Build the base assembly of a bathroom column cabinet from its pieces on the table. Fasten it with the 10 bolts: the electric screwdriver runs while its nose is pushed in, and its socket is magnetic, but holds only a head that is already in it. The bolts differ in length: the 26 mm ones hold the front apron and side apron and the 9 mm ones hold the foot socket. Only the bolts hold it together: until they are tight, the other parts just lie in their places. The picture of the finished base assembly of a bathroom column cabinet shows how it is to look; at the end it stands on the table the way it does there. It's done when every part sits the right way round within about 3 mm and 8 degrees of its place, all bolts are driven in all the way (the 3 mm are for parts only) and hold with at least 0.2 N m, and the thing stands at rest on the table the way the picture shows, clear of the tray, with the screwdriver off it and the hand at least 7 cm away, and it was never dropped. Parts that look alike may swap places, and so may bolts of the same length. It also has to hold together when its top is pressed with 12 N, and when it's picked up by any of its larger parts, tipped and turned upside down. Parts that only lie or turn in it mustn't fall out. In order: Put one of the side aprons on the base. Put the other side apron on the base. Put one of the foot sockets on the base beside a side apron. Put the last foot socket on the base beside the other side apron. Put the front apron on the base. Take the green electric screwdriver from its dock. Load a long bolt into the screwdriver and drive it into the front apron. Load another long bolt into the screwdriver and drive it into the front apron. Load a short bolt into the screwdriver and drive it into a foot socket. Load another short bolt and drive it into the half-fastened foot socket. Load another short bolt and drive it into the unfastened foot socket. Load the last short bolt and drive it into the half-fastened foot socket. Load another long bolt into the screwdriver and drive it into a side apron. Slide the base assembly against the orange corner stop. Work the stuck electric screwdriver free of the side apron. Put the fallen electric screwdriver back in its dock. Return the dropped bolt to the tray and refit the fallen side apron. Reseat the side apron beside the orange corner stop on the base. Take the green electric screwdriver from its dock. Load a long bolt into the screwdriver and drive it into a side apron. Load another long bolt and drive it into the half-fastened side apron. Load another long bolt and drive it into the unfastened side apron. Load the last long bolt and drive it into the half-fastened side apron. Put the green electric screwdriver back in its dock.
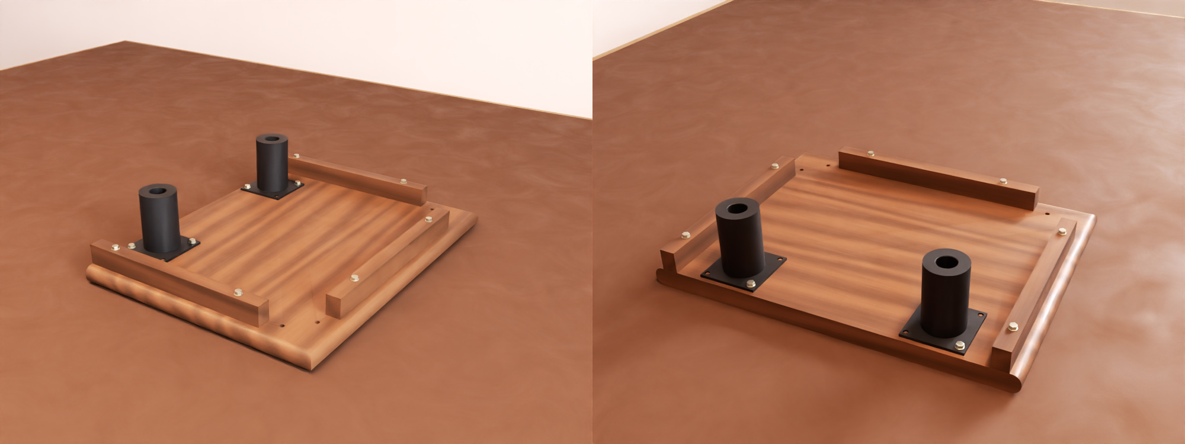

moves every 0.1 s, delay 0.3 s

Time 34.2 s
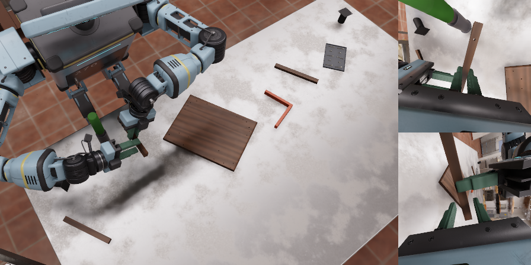C561 R449760379576534555528406519040e330743357 L445762389472594480575535556012e514718455

R477505455501504511492 L507495505500503499500
R482512451501505514500 L515503512500510497500
R485516450502505515494 L522512519501517494500
R486518451502505516500 L529520524501522492500
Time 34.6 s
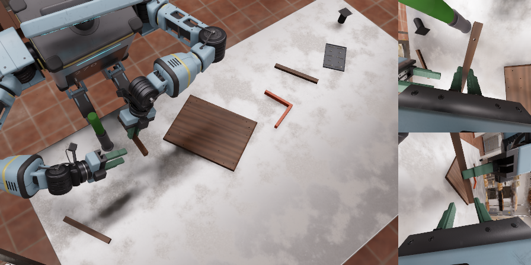C561 R438759364575541553537409517039e323739358 L446761390472594480577534554012e514718456

R485518453501505516500 L532524528501525491500e516506521
R485519452501506515500e520491493 L534525529501526491500
R487518451501506515497 L534523528501527490500
R488516452501505515500 L533523529501527490500
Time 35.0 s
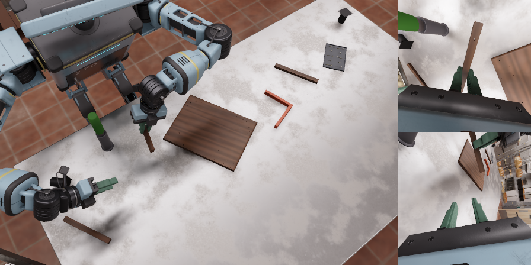C561 R431766342567556549559420511033e329737356 L458769400478597489593525527012e521721464

R488517457501505514500 L533524531501526491500
R490513465501504511500 L530521528501524492500
R492511473500503509500 L526519525501522492500
R495508481500502506500 L522516520500517493500
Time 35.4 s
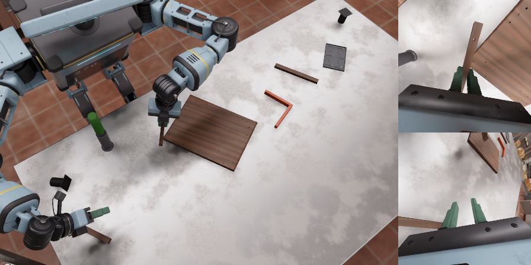C561 R426774321558568545575434504030e342733353 L473779413489599497599511488012e527724475

R497504488500501503500 L517513515500513495500
R499502495 L511508510501509497500
L507504505501505498500
L503502502500502499500
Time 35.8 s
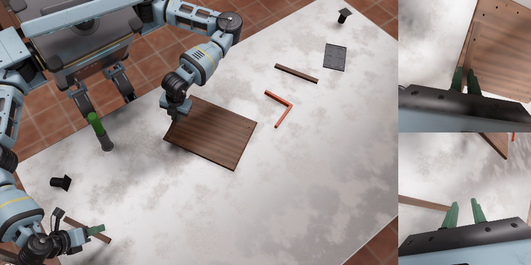C561 R423777312552573544581441501030e352732353 L483786423498600499592501461012e530726484

hold
hold
hold
hold
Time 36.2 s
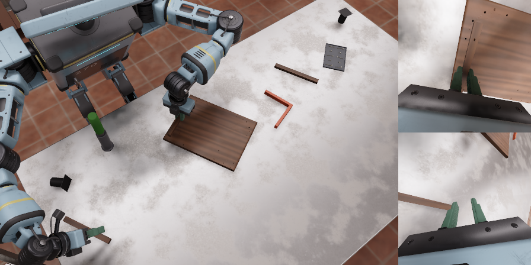C561 R423777312552573544581441501030e353732353 L484788424500600500590500457012e531727485

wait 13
L498503500
L496507501
L494511502
L494512502499501499500e499503496
L495510501
L496505500
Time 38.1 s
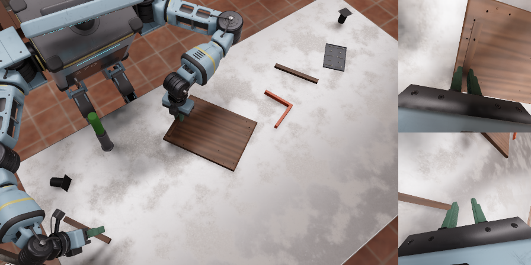C561 R423777312552573544581441501030e353732353 L483790424500600500590500457012e530728484

L498502500
hold
hold
hold
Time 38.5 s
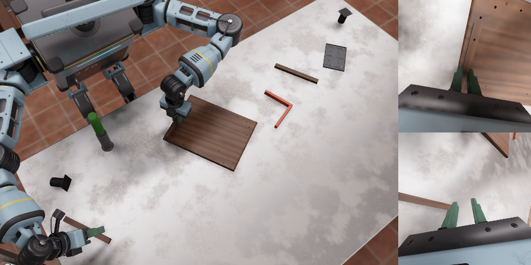C561 R423777312552573543581441501030e352733353 L481793425501600499590499456012e530729483

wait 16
L500501500
L500502500
L500503500
L500503500
L500503500
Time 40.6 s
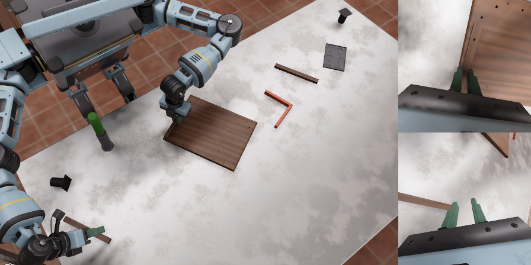C561 R423777312552573544581441501030e352733353 L481794425501600499590499456012e530729483

L500504500
L500504500
hold
L500504501
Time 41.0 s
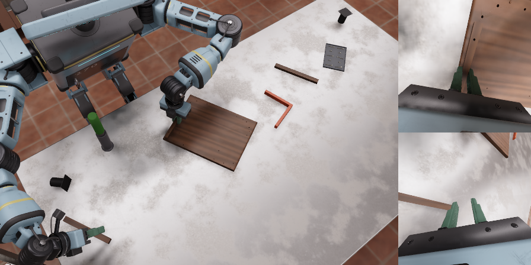C561 R423777312552573544581441501030e352733353 L481795425501600499590499456012e530730483

hold
hold
hold
Le498526504
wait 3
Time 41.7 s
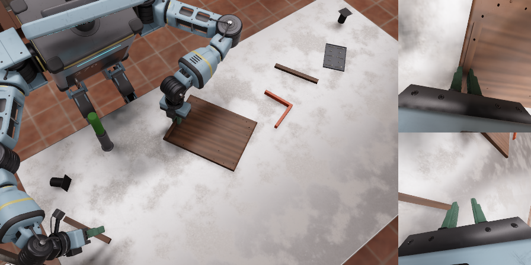C561 R423777312552573544581441501030e352733353 L481795425501600499590498456012e530734484

hold
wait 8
L500504500501500500514
L500503501501500500512
L500501501500500500515
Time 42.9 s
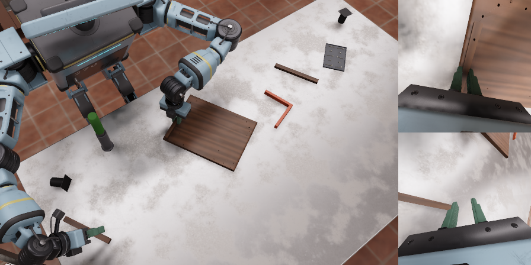C561 R423777312552573544581441501030e352733353 L481795425501600499590499456012e530736484

L500495500
L500490499500500500515
L500483500
L500476500500500500506
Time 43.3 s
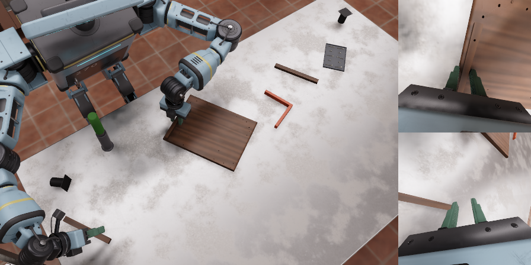C561 R423777312552573544581441501030e352733353 L481795425501600499590499456028e530736484

L500475500
L500478500
L499484501
L499490501
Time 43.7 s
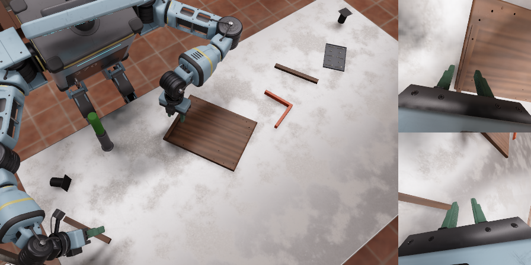C561 R423777312552573544581441501030e352733353 L481786425501600499590499456046e530732484

hold
L500499500
hold
hold
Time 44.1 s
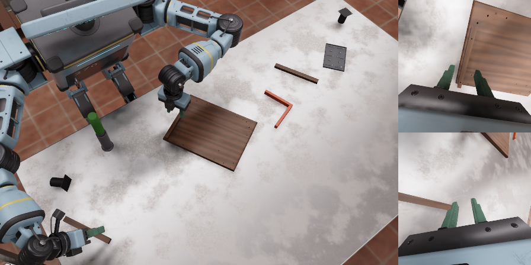C561 R423777312552573544581441501030e352733353 L481781425501600499590499456046e530730484

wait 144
R499503500497496502500
R497507499493491503504
R495511500487484505500
R493514501482477508503
R493515501480473509500
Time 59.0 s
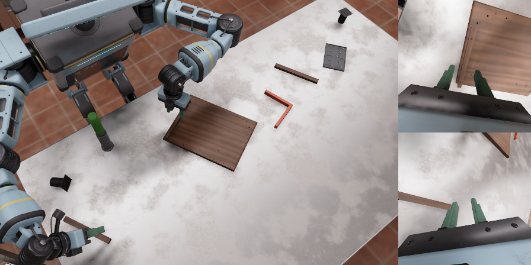C561 R423778312549576543582443507030e354732353 L481781425501600499590499456046e530730484

R493515500479473509503
R493515499479473509500
R493514498480473508500
R495513499481475508500
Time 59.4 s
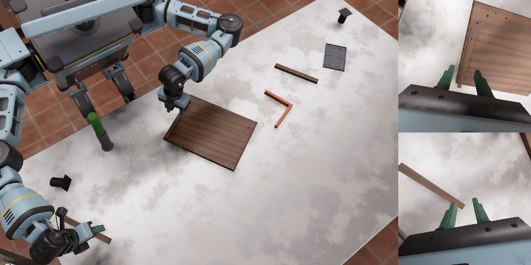C561 R420784312526591534577460549040e356730353 L481781425501600499590499456046e530730484

R496511499483478507500e493492500
R497508499488484505500
R498506500493490503500
R499504500496495502500
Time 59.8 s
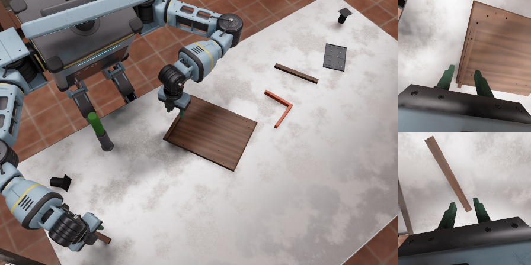C561 R417791312505599510553489584040e353727353 L481781425501600499590499456046e530729484

hold
hold
hold
hold
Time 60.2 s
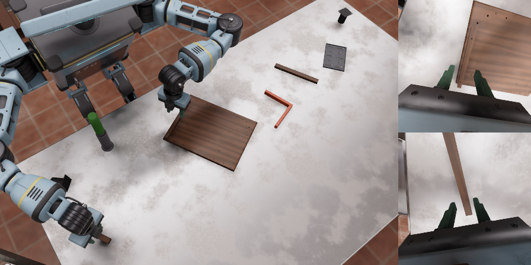C561 R416793311500600500541500591040e352726353 L481781425501600499590499456046e530729484

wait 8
R500501500
R500505501
R501509501
R501512501501500500500
R501514501
R501512500
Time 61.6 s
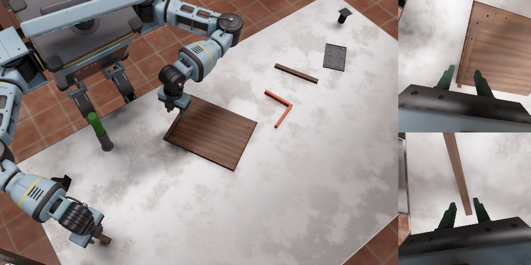C561 R416794312500600500542500591040e352727353 L481781425501600499590499456046e530729484

R500508500
R500504500
hold
hold
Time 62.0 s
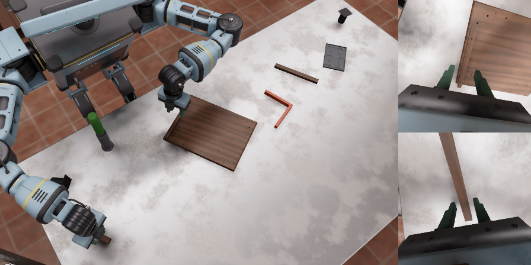C561 R417799312500600501542499591040e353730353 L481781425501600499590499456046e530729484

R500500500500499500460
hold
hold
hold
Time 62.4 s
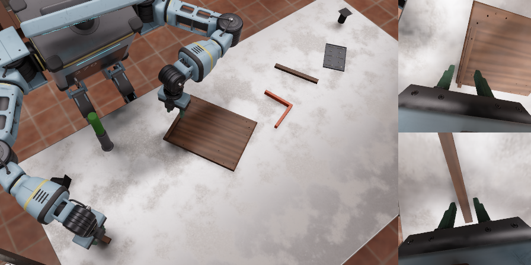C561 R417800312500600501541499591033e353730353 L481781425501600499590499456046e530729484

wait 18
R500497500 L499499499500499501500
R501492500 L498498497500498503500
R501482502 L495496495500495507500
R502470504500501500500 L490494492499492511500
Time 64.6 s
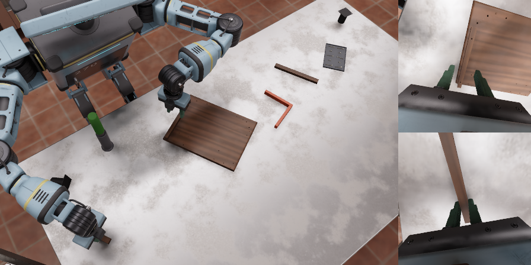C561 R417800312500600501541499591018e353730353 L481781425500600499590499456046e530729484

R507463511501502499500 L486492489498489515500
R515462523 L484490487499487518500
R521468532502502499500 L483489486499486519500
R525476537502503499500 L482488484498486519500
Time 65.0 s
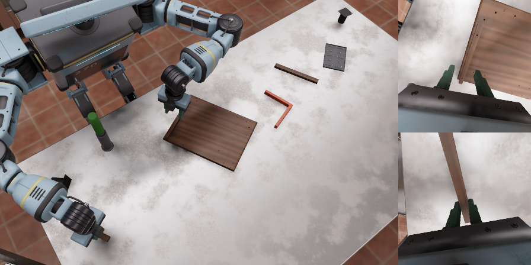C561 R418790313500600501542499591018e352725353 L477778422488599497593511465046e530731485

R527482540502504499500e510489501 L482488484498486520500e501508504
R528484542502504499500 L482488484498486520500
R528484544503504498500 L483487484498486519500
R527484545503504498500 L485486484499486519500
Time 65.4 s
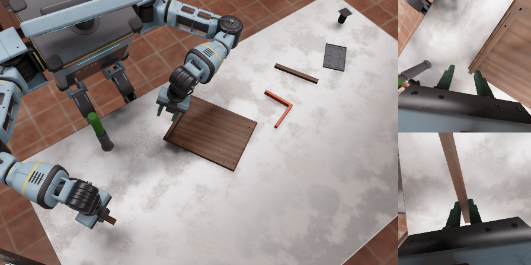C561 R427777328502600503545496589018e354719353 L470773415461591490591537484046e530735486

R526488546503504498500 L485486484499486520500
R526489546503505498500 L484487485498486520500
R526491546504507497500e518493504 L484487485498486519500
R525493546504508496500 L485486484498486519500
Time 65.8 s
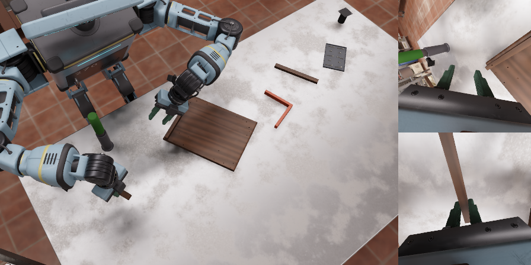C561 R439770348505600506551492586018e361716354 L462768408439576477578563502046e530740488

R521495546505510495500 L486487484498486519500
R515497544508513495500 L487490485499487518500
R505492532509515493500 L489489486498488516500
R491489514509517492500 L490491490498491513500
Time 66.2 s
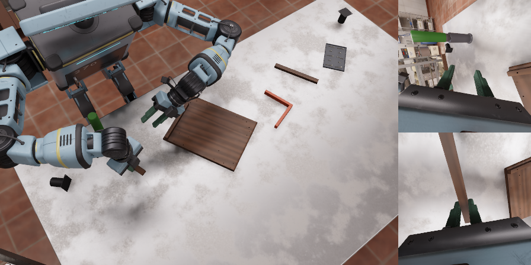C561 R450767368510599511560485579018e368714355 L456762401426555461554583515046e529746491

R484489501508515494500 L493493493499493509500
R486493497505509496500 L495496495500496506500
R492497497503504498500 L498498498500498503500
hold
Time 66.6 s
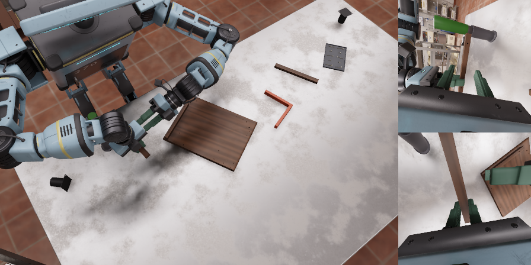C561 R450763379524595519574470560018e360715354 L451757396424537448532593520046e528750492

hold
hold
hold
hold
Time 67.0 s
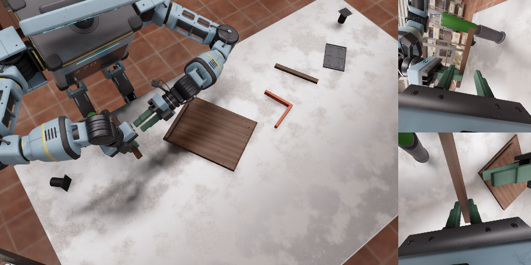C561 R447762379527594521577466554018e356716353 L450756395424534445527594521046e527751492

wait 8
L499500499
L497501497
L493503494
L487506489
L482508485
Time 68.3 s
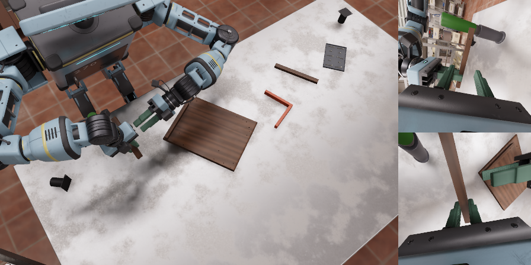C561 R447762378527594521577466554018e356716353 L450757395424535445528594521046e527751491

L482508486
L484505489
L489503492
L493502495
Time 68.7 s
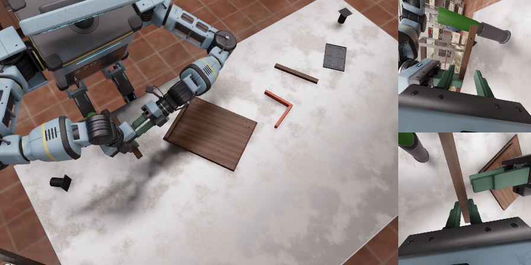C561 R447762378527594521577466554018e356716353 L443760389424534445528594521046e524753484

L497502498
L499501500
hold
hold
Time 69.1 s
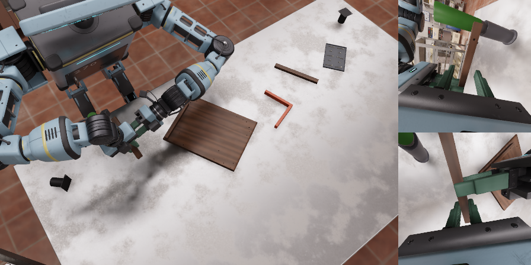C561 R447762378527594521577466554018e356716353 L439761386424534445528594521046e523754480

L500500500500500500460
L500500500500500500460
L500500500500500500462
hold
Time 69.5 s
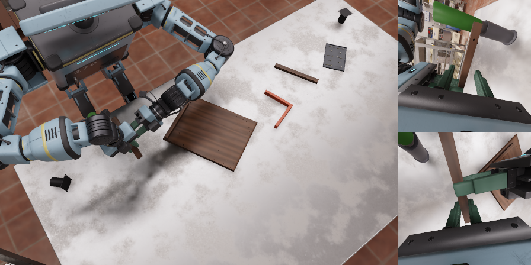C561 R447762378527594521577466554018e356716353 L439761387424534445528594521038e523754480

hold
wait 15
R500500500500500500522
hold
hold
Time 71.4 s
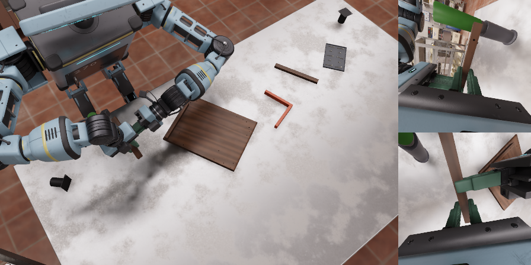C561 R447762378527594521577466554018e356716353 L439761387424534445528594521012e523754480

hold
R500499500
R498495499
R495489498
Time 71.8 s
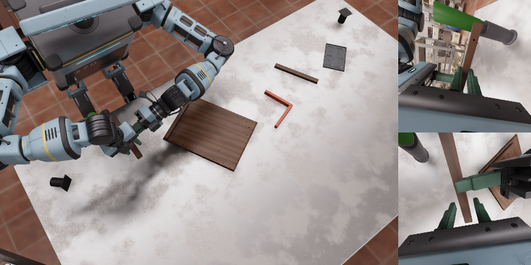C561 R447762378527594521577466554040e356716353 L439761387424535445528594521012e523754480

R492482497
R486479494499500501511 L501500500
R472488488498500503500 L505499502
R461500483497500504515 L511498505500501499500
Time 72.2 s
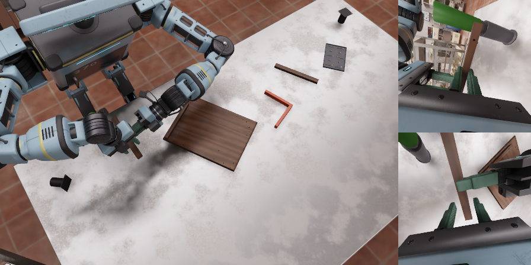C561 R445757378527594521576466554040e354714353 L439761387424534445528594521012e523754480

R457510481496500505500 L521501505500505494500
R457517481496500506512 L532506504500508489500e507489506
R457520482496500507500e466504505 L541510503501510486500
R456520483496500507512 L546512502502512483500
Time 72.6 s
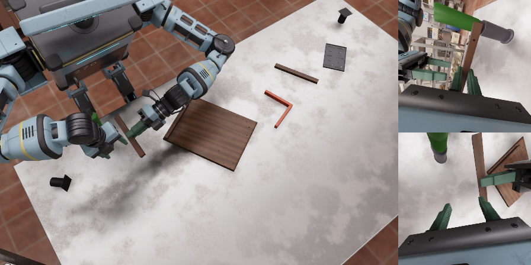C561 R430756371522596517578472556064e342713354 L444761388424538448532593520012e524753483

R457519483496500506500 L548512502502514482500
R457520484496500506512 L548512502502514482500
R457520483496500506500 L549515503502513481500
R458519483496500506500 L551516504501513481500e501482493
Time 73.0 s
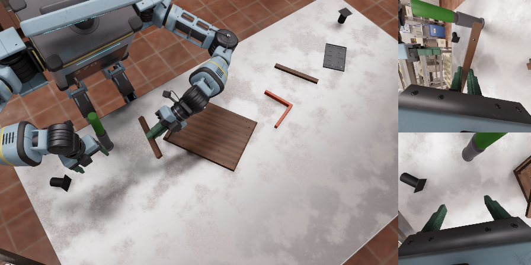C561 R410764363513599511580483557088e326716356 L464766390427557462556582513012e526747483

R461516484496500505500 L552515504501513481500
R465514484497500505500 L553513503502513481500
R472511487498500505500 L553514502502513481500
R478508491498500503500 L554514501502513481500
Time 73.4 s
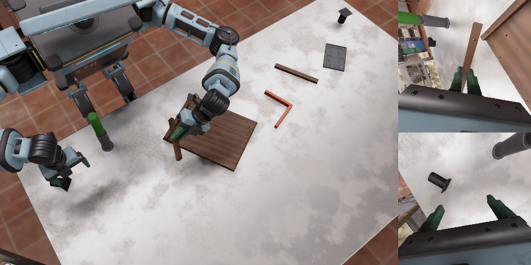C561 R392773355505600504581493558100e312720361 L487772391439576477578563501012e527740480

R486505495498500502500 L553514500502513481500
R492503497 L552513500501513480500e495485486
R496501498 L553513500501513480500
R499500499 L553513500501513481500
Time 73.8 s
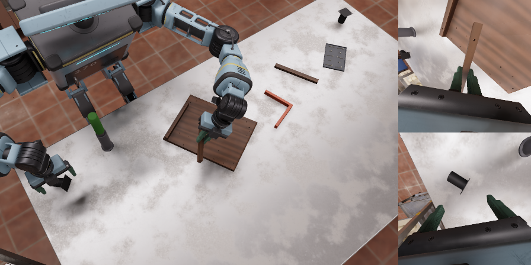C561 R382777351500600502581499558100e306721365 L510777392459590490590540485012e525735474

L550513500501512482500
L546511500501511483500
L536508500501509486500
L527506500501506489500
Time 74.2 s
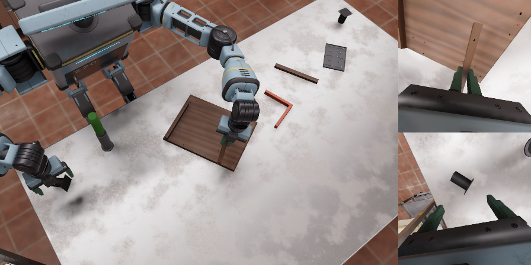C561 R381777351500600501581499558100e305721365 L533783393483599497593515467012e523730469

L518504500500504493500
L510503500500503496500
L505502500
hold
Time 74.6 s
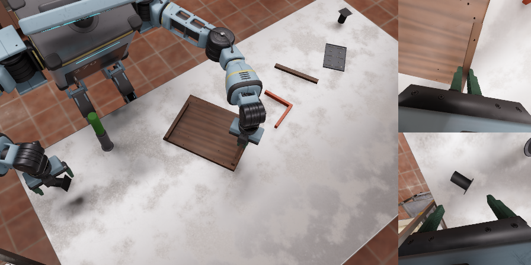C561 R381777351500600501581499558100e305721365 L545786393498600499590501457012e521730466

hold
hold
hold
hold
hold
